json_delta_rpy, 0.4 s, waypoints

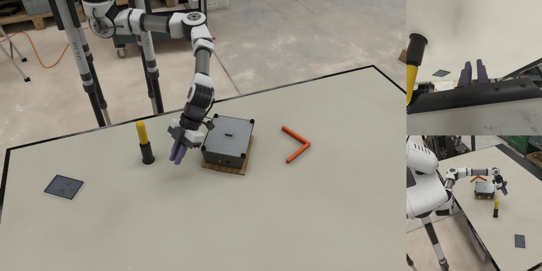R 833 112 142, 25 -49 -83, 89 45 0, 13. Base. Camera 1526 21 954, -67 18 -72, 30 95 -4

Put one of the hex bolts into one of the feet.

{"arm": {"position": {"x": -38.0, "y": -160.9, "z": -8.1}, "rotation": {"roll": 13.5, "pitch": 6.7, "yaw": -16.2}}, "base": {"forward": 0.0, "left": 0.2, "turn_left": 0.0}}
